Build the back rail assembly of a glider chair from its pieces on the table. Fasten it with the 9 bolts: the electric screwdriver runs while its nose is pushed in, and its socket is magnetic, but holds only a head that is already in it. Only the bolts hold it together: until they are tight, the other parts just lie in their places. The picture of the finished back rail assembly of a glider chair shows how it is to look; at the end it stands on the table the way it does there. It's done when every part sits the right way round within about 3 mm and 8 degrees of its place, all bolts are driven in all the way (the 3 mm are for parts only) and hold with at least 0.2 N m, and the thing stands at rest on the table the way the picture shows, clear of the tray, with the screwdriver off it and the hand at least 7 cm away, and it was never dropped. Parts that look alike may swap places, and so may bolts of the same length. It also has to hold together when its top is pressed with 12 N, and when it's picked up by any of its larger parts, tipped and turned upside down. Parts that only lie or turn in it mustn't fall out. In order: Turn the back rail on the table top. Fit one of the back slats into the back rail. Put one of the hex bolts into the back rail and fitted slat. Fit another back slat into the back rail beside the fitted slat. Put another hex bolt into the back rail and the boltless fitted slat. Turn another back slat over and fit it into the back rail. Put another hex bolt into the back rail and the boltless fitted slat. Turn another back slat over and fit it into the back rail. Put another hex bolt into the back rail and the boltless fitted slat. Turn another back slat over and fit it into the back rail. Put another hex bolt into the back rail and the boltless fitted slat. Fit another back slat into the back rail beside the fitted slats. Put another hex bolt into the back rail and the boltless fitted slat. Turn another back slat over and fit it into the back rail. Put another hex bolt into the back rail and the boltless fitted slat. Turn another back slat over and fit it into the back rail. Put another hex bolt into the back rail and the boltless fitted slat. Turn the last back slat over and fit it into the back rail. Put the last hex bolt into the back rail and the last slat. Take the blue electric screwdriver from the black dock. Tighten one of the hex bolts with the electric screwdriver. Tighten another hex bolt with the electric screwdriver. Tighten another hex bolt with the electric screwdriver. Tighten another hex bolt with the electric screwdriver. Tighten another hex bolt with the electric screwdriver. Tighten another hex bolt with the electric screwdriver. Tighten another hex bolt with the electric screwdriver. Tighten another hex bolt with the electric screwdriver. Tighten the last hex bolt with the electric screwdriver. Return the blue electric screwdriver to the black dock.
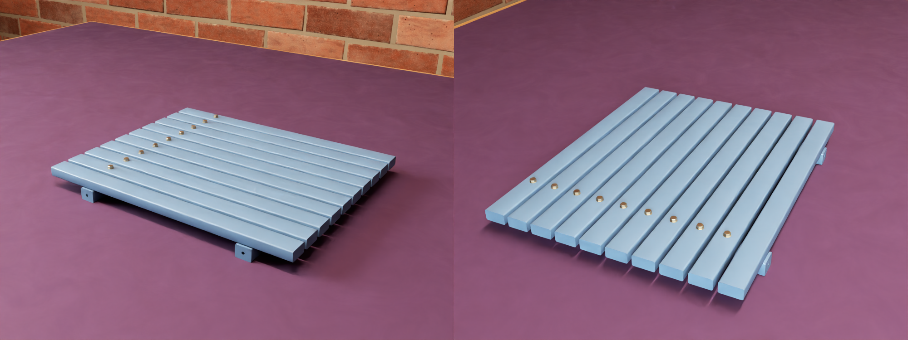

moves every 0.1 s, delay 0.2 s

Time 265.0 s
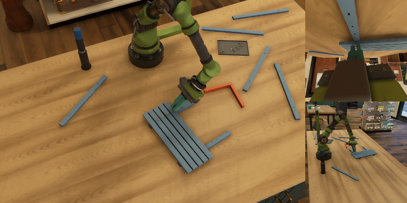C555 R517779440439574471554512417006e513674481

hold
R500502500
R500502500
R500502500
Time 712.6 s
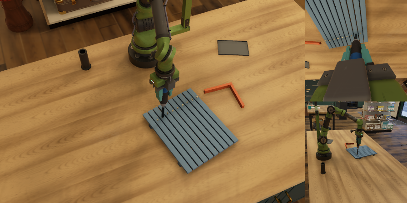C555 R507744431500600499416499446032e494660504

R511494504
R512495504
R509496503
R506498502
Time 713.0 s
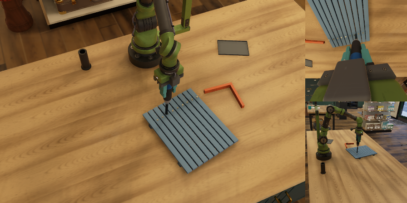C555 R511741433500600499416499446032e494659506

hold
hold
hold
hold
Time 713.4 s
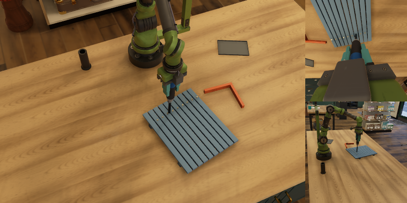C555 R513741434500600499416499446032e494659506

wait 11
R499501501
R498502503
R497503504
R497503503
R498502502
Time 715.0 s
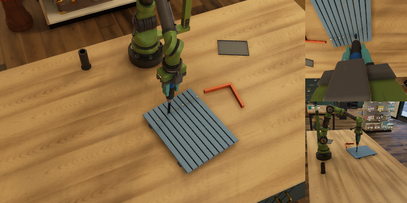C555 R512742435500600499416499446032e494659507

R499501501
hold
hold
hold
hold
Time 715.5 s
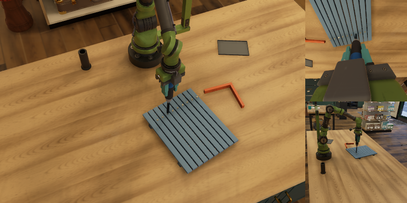C555 R512743435500600499416499446032e494659507

R500500500
R500501500
R500502500
R500502500
R500502500
R500501500
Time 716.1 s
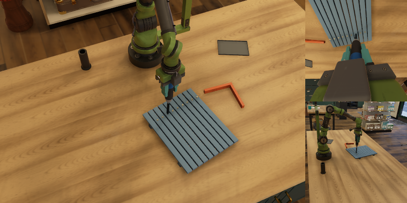C555 R512744435500600499416499446032e494659506

R500501500
R500501500
R500502500
hold
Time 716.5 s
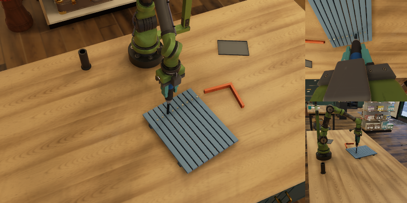C555 R512745435500600499416499446032e494659506

R500503500
hold
hold
hold
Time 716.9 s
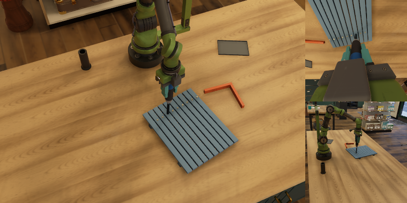C555 R512745435500600499416499446032e494659506

R500503500
hold
hold
hold
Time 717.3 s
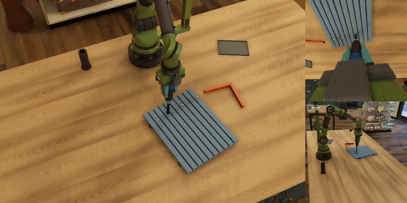C555 R512745435500600499416499446032e494659506

R500503501
hold
hold
R500503500
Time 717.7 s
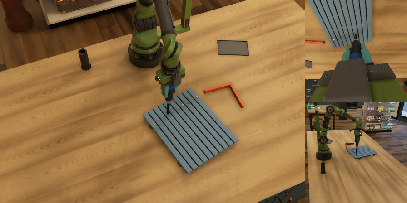C555 R512745435500600499416499446032e494659506

hold
hold
hold
R500503501
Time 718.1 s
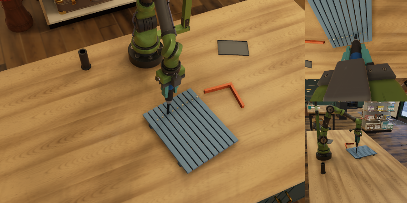C555 R512745435500600499416499446032e494659506

R500504501
hold
R500503500
hold
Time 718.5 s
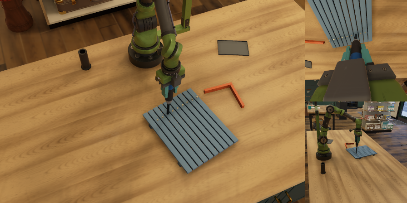C555 R512746435500600499416499446032e494659506

hold
hold
hold
R500504501
